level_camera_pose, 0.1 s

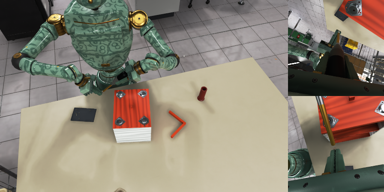R -267 992 728, 53 85 3, 6 0 -100, 2. L -153 879 732, -87 48 -12, 24 19 -95, 36. Base. Camera 1219, -1 82 58, 100 2 0
R433748432553585503506500400002 L462720433413548488524519405036 B500500500

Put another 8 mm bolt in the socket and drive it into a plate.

R436745432553585503506500400000 L462720433413548488524519405026
